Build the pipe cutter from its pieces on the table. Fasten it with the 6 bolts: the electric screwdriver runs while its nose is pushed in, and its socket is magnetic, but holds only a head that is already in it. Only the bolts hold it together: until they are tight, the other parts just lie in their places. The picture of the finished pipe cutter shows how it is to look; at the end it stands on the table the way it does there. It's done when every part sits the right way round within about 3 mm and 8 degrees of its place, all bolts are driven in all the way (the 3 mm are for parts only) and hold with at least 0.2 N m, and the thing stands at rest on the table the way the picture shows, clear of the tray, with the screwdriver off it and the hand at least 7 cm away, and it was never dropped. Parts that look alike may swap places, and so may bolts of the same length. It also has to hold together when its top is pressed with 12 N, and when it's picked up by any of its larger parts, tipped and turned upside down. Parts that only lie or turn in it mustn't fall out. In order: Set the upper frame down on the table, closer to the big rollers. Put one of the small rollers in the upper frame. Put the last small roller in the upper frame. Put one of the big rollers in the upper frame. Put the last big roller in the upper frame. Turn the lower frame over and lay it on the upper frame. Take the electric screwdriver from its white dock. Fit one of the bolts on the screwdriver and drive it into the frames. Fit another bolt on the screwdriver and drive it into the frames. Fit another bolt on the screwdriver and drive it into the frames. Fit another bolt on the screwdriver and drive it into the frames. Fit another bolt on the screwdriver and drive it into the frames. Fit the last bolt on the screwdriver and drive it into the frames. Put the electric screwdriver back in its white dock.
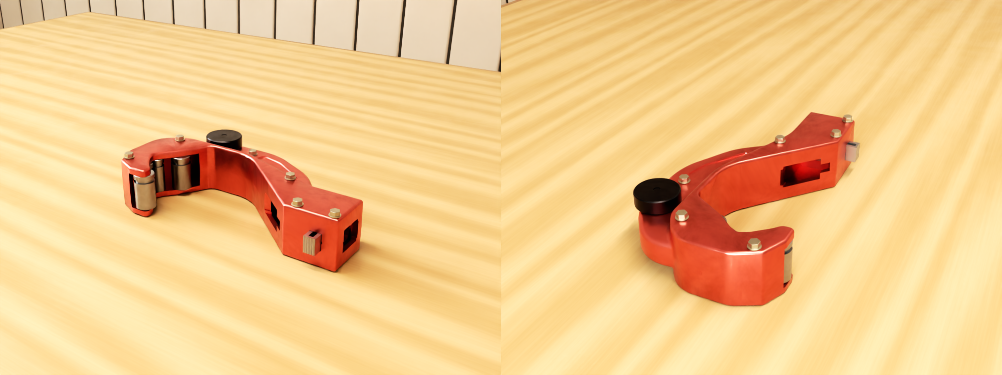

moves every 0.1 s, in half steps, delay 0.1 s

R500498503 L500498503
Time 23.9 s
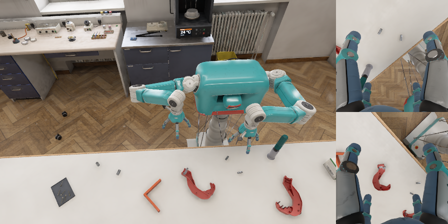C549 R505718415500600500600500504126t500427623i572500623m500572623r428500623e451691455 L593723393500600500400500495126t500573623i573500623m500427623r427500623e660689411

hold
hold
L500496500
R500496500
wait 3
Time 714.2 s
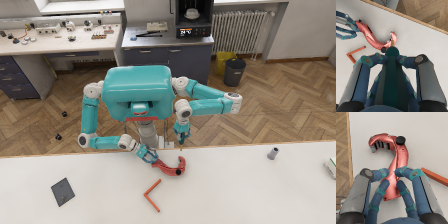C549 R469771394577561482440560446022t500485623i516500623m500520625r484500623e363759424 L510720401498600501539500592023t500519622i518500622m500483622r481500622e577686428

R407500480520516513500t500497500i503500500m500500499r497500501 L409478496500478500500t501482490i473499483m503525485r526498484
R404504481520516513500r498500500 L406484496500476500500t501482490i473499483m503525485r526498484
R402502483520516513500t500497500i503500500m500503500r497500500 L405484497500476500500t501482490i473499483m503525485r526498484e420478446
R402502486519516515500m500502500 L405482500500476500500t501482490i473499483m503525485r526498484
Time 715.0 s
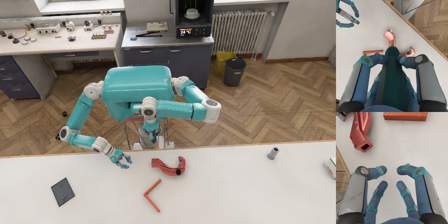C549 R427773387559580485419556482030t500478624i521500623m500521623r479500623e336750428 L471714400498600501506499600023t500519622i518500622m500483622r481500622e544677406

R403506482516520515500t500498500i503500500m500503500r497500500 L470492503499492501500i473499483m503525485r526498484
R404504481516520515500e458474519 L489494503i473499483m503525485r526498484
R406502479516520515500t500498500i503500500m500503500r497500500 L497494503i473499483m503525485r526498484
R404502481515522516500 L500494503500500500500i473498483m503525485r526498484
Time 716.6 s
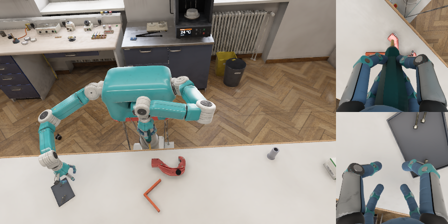C549 R341778370510599497417510556052t500467624i532500623m500532623r468500623e311725439 L466714400498600501501499600023t500519622i518500622m500483622r481500622e537676404

R429500486504518514500t500498500i502500500r498500500 Li473498483m503525485r526498484
R449500491502514510500 Li473498484m503525485r526498484
R469498496500508506500 Li473498484m503525485r526498484
R486496501 Li473498484m503525485r526498484
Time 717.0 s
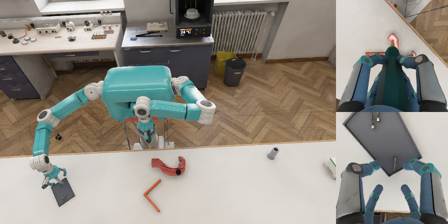C549 R327779367501600499424501565056t500465624i534500623m500534623r466500623e311723438 L466714400498600501501499600023t500519622i518500622m500483622r482500622e537676404

Li473498483m503525485r526498484
Li473498483m503525485r526498484
Li473498483m503525485r526498484
Li473498483m503525485r526498484
Li473498483m503525485r526498484
Li473498483m503525485r526498484
Li473498483m503525485r526498484
Li473498483m503525485r526498484
Li473498483m503525485r526498484
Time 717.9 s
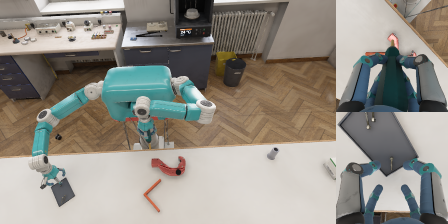C549 R326779367500600499424501566056t500465624i535500623m500534623r465500623e311723438 L466714400498600501501499600023t500519622i518500622m500483622r482500622e537676404

Li473498483m503525485r526498484
Li473498483m503525485r526498484
Li473498483m503525485r526498484
Li473498483m503525485r526498484
Li473498483m503525485r526498484
Li473498484m503525485r526498484
Li473498484m503525485r526498484
Li473498484m503525485r526498484
Li473498483m503525485r526498484
Li473498483m503525485r526498484
Li473498483m503525485r526498484
Li473498483m503525484r526498483
Li473498483m503525484r526498483
Li473498483m503525485r526498484
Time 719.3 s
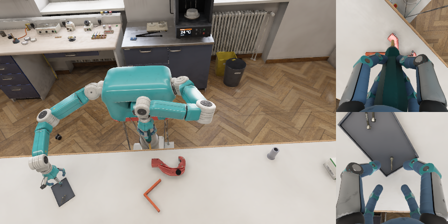C549 R326779367500600499424501566056t500465624i535500623m500534623r465500623e311723438 L466714400498600501501499600023t500519622i518500623m500483622r482500622e537676404

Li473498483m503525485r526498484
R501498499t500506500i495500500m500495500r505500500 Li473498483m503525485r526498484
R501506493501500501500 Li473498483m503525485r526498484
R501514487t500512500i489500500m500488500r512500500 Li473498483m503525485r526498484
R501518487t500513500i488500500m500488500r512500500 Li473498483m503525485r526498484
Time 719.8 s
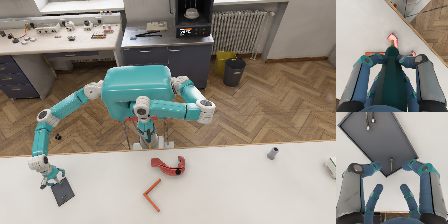C549 R327780366500600499425501566049t500469624i532500623m500531623r468500623e311723437 L466714400498600501501499600023t500519622i518500623m500483622r482500622e537676404

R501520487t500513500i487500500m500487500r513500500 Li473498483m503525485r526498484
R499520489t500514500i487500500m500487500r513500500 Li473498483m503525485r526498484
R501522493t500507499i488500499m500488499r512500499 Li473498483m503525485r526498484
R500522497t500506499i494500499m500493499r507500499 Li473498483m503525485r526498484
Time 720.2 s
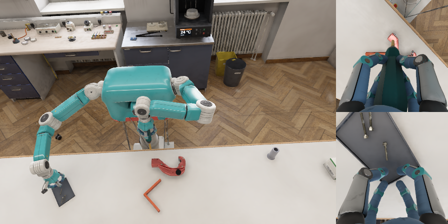C549 R327785363500600500424500566021t500484624i519500624m500518624r482500624e314726434 L466714400498600501501499600023t500519622i518500623m500483622r482500622e537676404

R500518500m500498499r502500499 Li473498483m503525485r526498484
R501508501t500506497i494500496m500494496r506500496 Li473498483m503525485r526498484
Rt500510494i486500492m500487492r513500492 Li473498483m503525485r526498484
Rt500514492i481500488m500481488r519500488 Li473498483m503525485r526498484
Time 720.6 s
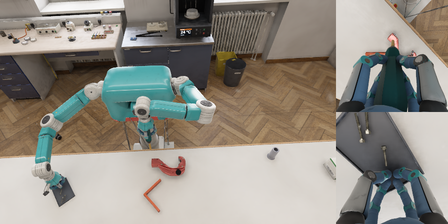C549 R327789362500600500424500565007t500490623i512500622m500511622r489500622e315728434 L466714400498600501501499600023t500519622i518500623m500483622r482500622e537676404

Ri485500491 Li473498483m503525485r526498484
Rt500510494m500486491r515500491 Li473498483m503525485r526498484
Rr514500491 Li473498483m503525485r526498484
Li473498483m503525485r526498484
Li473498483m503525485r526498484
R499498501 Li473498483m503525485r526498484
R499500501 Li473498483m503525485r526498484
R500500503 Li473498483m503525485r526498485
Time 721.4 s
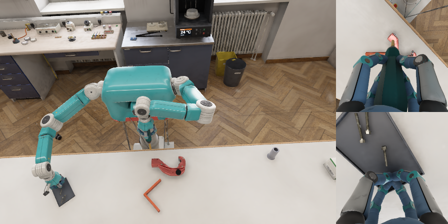C549 R327789362500600500424500566000t500494621i507500620m500506619r493500620e315728434 L466714400498600501501499600023t500519622i518500623m500483622r482500622e537676404

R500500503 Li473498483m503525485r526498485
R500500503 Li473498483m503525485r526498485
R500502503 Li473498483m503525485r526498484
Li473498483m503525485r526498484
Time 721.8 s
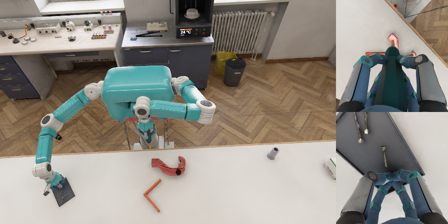C549 R327790362500600500424500566000t500494621i507500620m500506619r493500620e315728434 L466714400498600501501499600023t500519622i518500622m500483622r482500622e537676404

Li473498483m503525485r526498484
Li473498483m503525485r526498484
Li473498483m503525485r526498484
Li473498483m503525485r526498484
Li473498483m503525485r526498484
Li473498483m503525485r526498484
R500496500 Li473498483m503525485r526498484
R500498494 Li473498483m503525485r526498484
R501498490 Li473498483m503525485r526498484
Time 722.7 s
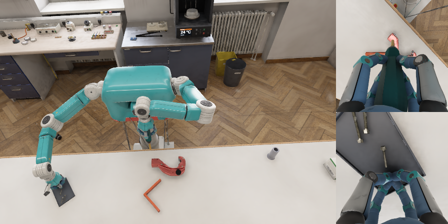C549 R327791362500600500424500566000t500494621i507500620m500506619r493500620e316728434 L466714400498600501501499600023t500519622i518500622m500483622r482500622e537676404

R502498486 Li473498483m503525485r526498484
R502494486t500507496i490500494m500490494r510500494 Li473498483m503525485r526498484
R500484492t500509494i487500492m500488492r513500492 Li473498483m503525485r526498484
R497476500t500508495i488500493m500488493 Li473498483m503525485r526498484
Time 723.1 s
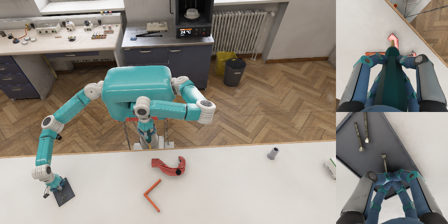C549 R327791359500600500424500565000t500494621i507500620m500506619r493500620e318729431 L466714400498600501501499600023t500519622i518500622m500483622r482500622e537676404

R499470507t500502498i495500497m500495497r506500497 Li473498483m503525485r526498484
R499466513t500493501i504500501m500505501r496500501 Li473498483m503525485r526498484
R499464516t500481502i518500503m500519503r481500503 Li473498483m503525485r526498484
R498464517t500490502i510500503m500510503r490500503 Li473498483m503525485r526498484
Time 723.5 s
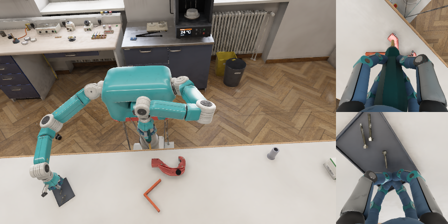C549 R327786360500600499424500566002t500492621i508500620m500507620r492500621e316726432 L466714400498600501501499600023t500519622i518500622m500483622r482500622e537676404

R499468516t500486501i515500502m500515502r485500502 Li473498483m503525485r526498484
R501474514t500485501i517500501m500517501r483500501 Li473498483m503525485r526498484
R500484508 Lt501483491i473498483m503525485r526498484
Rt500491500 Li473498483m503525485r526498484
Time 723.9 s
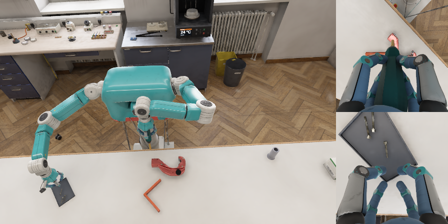C549 R327780363500600499424500566036t500475623i524500623m500524623r476500623e313723434 L466714400498600501501499600023t500519622i518500622m500483622r482500622e537676404

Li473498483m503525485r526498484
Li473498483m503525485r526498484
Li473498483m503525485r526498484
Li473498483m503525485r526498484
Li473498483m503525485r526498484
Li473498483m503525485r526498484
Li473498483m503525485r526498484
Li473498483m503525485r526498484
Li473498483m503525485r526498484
